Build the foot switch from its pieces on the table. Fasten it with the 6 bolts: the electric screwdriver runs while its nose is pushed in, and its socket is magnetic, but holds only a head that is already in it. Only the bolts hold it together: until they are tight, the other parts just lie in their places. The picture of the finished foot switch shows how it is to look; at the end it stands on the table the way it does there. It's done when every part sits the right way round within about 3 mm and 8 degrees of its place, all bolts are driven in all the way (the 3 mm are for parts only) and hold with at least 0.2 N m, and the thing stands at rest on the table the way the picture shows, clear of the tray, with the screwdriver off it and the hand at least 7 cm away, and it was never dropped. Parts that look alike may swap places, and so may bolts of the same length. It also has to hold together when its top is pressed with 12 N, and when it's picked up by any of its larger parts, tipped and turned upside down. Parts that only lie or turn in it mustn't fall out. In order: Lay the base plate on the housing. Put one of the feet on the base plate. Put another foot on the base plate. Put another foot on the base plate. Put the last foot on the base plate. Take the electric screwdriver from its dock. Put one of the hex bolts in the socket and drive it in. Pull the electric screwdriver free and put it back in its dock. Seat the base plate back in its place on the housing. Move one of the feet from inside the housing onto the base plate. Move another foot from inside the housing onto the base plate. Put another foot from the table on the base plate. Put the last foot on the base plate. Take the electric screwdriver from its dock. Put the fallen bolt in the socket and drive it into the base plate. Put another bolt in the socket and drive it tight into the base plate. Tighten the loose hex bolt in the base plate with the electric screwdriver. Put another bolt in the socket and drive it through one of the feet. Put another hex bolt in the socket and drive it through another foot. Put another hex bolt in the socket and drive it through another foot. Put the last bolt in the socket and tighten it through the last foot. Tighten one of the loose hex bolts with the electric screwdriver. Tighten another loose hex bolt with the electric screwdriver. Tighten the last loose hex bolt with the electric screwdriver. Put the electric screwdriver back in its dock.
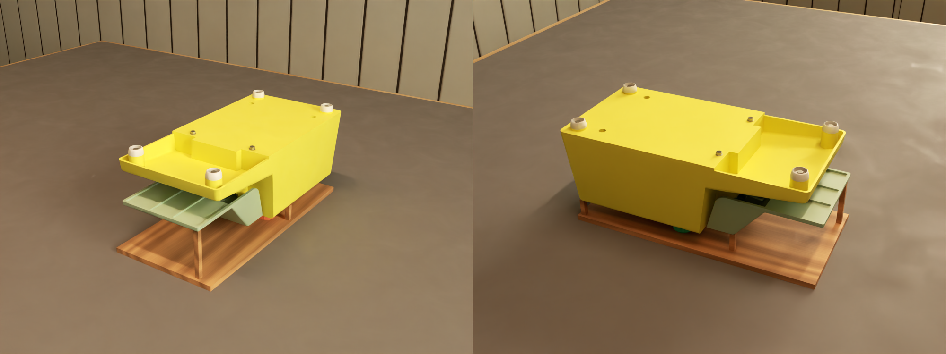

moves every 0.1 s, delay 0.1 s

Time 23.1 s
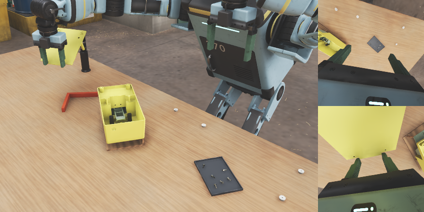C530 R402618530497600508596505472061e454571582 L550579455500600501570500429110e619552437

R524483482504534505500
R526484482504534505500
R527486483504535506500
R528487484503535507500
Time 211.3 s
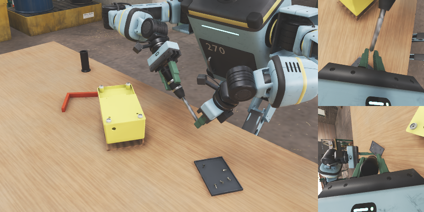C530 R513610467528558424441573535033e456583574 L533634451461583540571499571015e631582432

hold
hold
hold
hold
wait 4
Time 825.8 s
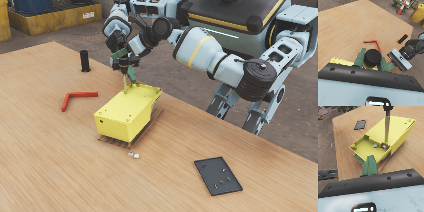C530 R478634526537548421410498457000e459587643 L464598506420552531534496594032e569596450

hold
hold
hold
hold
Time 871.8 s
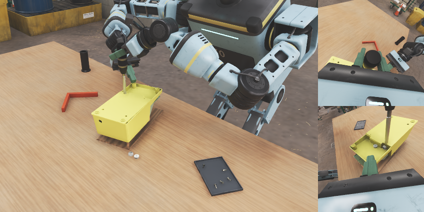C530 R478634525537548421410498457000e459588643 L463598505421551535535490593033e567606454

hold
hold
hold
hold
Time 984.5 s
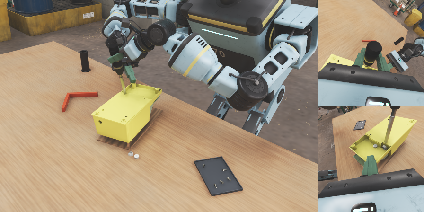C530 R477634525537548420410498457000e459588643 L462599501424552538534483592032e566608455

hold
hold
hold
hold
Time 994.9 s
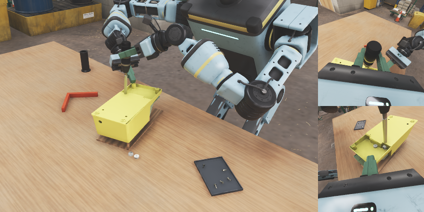C530 R477634525537548421410499456000e459588643 L470598507413540529534504594033e573614452

hold
hold
hold
hold
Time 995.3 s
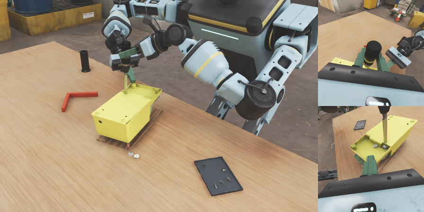C530 R477634525537548421410499456000e459588643 L470598507413540529534504594033e573614452

hold
hold
hold
hold
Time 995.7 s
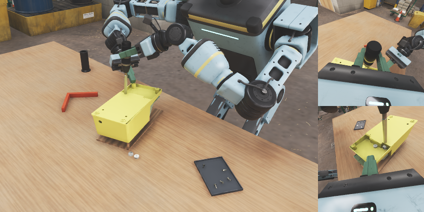C530 R477634525537548421410498457000e459588643 L470598507413540529534505594032e573614452

hold
hold
hold
hold
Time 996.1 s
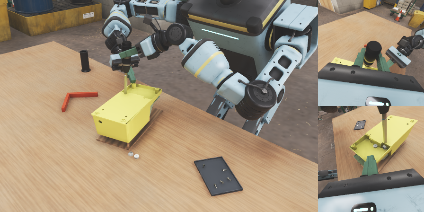C530 R477634525537548421410498457000e459588643 L471598507413540529534505594033e573614452

hold
hold
hold
hold
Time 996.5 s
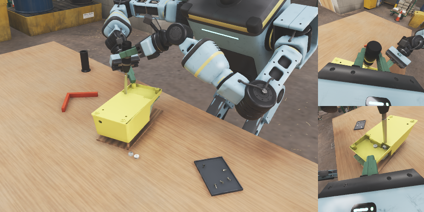C530 R477634525537548421410498457000e459588643 L471598507413540529534505594032e573614452

hold
L498502500501501501500
L500503500501500503500
L503503500501500505500
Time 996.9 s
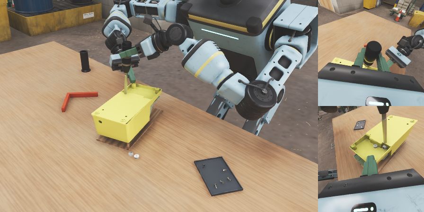C530 R477634525537548421410498457000e459588643 L471598507413539530535505594032e573614452

L504502500501500506500
L505503500500501506500
R500516502 L507503501499501506500
L508503501499501505500
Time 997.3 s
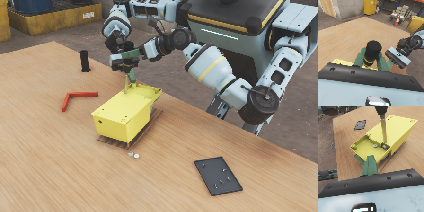C530 R477634525538548421410499456000e459588643 L472598507410532529533507594032e576618451

hold
hold
L505503500499501501500
hold
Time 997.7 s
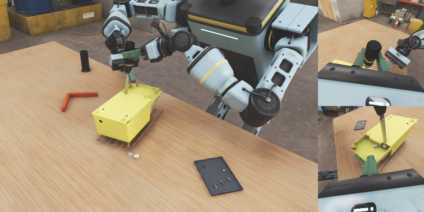C530 R477634525538548421410499456000e459588643 L473598507409530530533508594033e577620451

hold
hold
hold
hold
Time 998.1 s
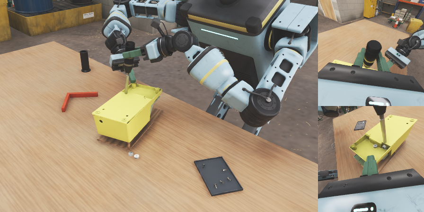C530 R477634525538548421410499456000e459588643 L473598507409530530533508594033e578620451

hold
hold
hold
hold
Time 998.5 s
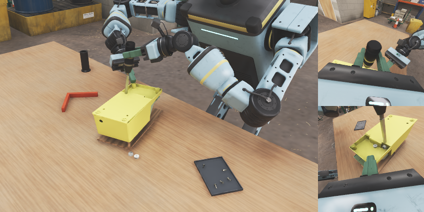C530 R477634525538548421410499456000e459588643 L473598507409529530533508594033e578620451

hold
hold
hold
hold
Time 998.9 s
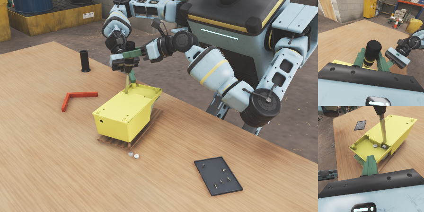C530 R477634525538548421410499456000e459588643 L473598507409529530533508594033e578620451

hold
hold
hold
hold
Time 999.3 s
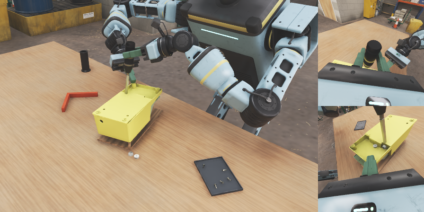C530 R477634525538548421410499456000e459588643 L473598507409529530533508594033e578620451

hold
hold
hold
hold
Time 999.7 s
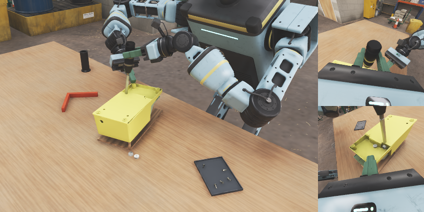C530 R477634525538548421410499456000e459588643 L473598507409529530533508594033e578621451

hold
hold
hold
hold
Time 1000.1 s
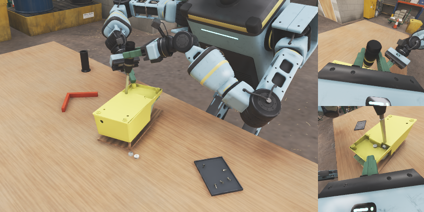C530 R477634525538548421410499456000e459588643 L473598507409529530533508594033e578621451

hold
hold
hold
hold
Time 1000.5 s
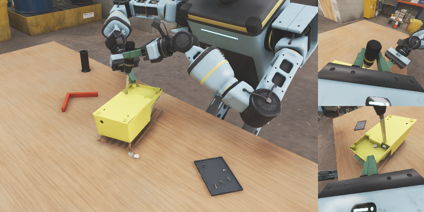C530 R477634525538548421410499456000e459588643 L473598507409529530533508594033e578621451

hold
hold
hold
hold
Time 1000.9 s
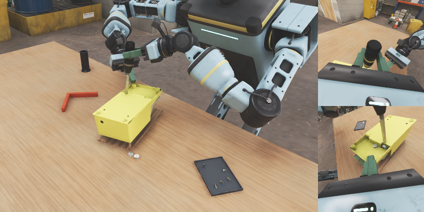C530 R477634525538548421410499456000e459588643 L473598507409529530533508594033e578621451

hold
hold
hold
hold
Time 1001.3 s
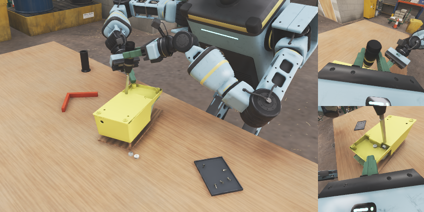C530 R477634525538548421410499456000e459588643 L473598507409529530533508594033e578621451

hold
hold
hold
hold
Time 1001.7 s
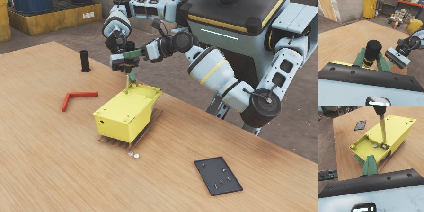C530 R477634525538548421410499456000e459588643 L473598507409529530533508594033e578621451

hold
hold
hold
hold
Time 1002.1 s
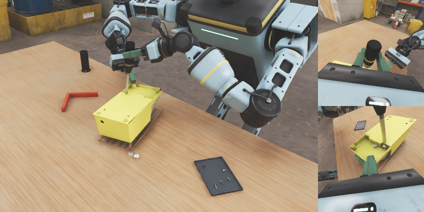C530 R477634525538548421410499456000e459588643 L473598507409529530533508594033e578621451

hold
hold
hold
hold
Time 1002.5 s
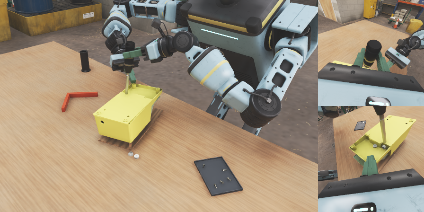C530 R477634524538548421410499456000e459588643 L473598507409529529533508594033e578621451

hold
hold
hold
hold
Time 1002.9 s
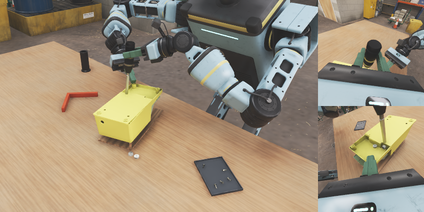C530 R477634525538548421410499456000e459588643 L473598507409529530533508594033e578621451

hold
L502503500499501498500
L499503500499501497500
R499515503 L498502500500501496500
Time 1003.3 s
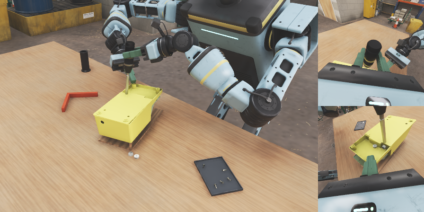C530 R477634524538548421410498456000e459588643 L473598507409530530533507594033e578620451

Re498496495 L497502500500500496500
L496502500500500495500
L496502499500500495500
R500515503
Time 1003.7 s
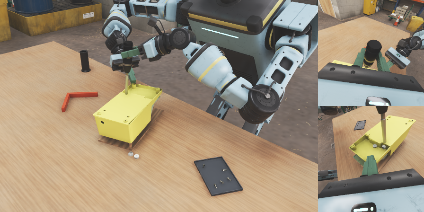C530 R477634524537548421410498457000e459587642 L472598507411534530534506594033e576617452

hold
hold
hold
hold
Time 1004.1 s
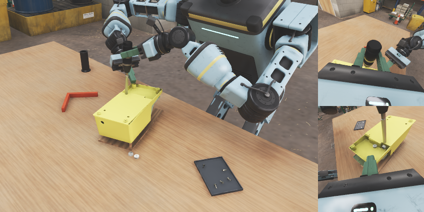C530 R477634524537548421410498457000e458587642 L472598507411536530534505594033e575616452

L498502500
hold
hold
L498502500
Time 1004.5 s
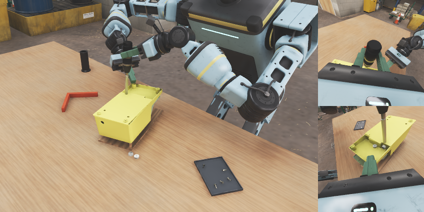C530 R477634524537548421410498457000e459587642 L472598507412536530534505594033e575616452

hold
hold
hold
hold
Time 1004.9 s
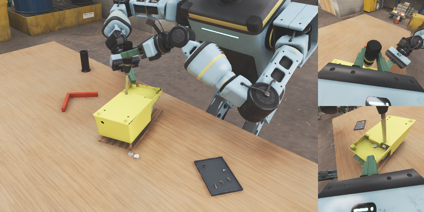C530 R477634524537548421410498457000e458587642 L472598507412537529534506594032e575616452

hold
hold
hold
hold
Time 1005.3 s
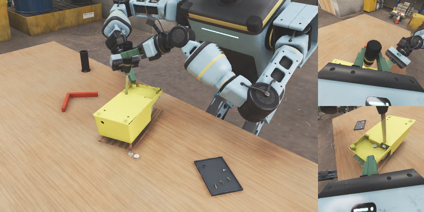C530 R477634524537548421410498457000e458587642 L472598507412537529534506594032e575616452

hold
hold
hold
hold
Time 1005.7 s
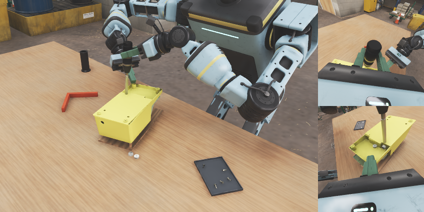C530 R477634524537548421410498457000e458587642 L472598507412537529534506594033e575616452

hold
hold
hold
hold
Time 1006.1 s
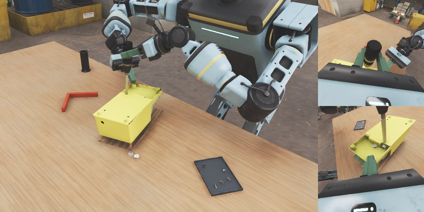C530 R477634524537548421410498457000e458587642 L472598507412537530534506594033e575616451

hold
hold
hold
L497502500501501500490
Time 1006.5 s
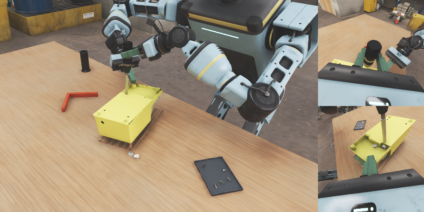C530 R477634524537548421410498457000e458587642 L472598507412537529534506594032e575616452

L497502500501501500490
L498501500501500501490
L498501500
hold
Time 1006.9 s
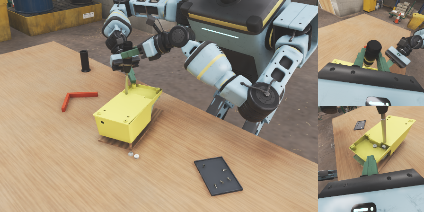C530 R477634524537548421410498457000e459587642 L472598507412537530534506594032e575615451

hold
hold
hold
hold
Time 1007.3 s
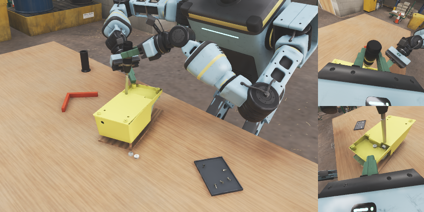C530 R477634524537548421410498457000e458587642 L472598507412537530534506594032e575616451

hold
hold
hold
hold
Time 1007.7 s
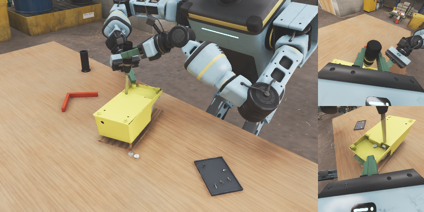C530 R477634524537548421410498457000e458587642 L472598507412537530534506594032e575616451

hold
hold
L497502500
hold
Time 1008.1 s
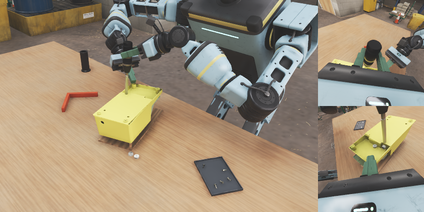C530 R477634524537548421410498457000e459587642 L472598507412537529534506594032e575616451

hold
L498502500501500500500
L498501500
hold
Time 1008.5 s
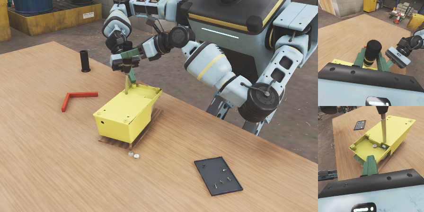C530 R477634524537548421410498457000e458587642 L472598507412537530534506594032e575616452

hold
hold
hold
hold
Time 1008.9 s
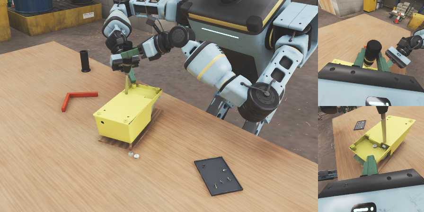C530 R477634524537548421410498457000e459587642 L472598507412537530534506594032e575616451

hold
hold
hold
hold
